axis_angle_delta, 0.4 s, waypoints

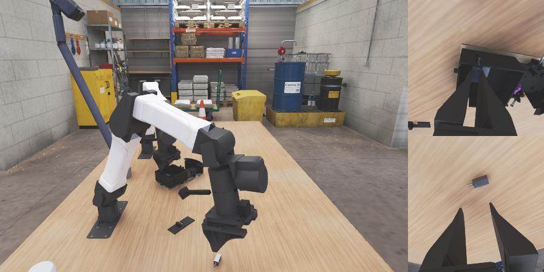R 402 -506 73, 18 -10 -98, 50 86 1, 40. L 197 -56 62, 7 1 -100, 69 72 6, 12. Camera 368 -1014 498, 0 96 -30, 100 -1 -1

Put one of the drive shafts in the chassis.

right position: 0.0 0.1 0.0; rotation: 0.02 -0.78 0.62 0.8
left position: -0.2 0.2 -1.6; gripper: 0.8
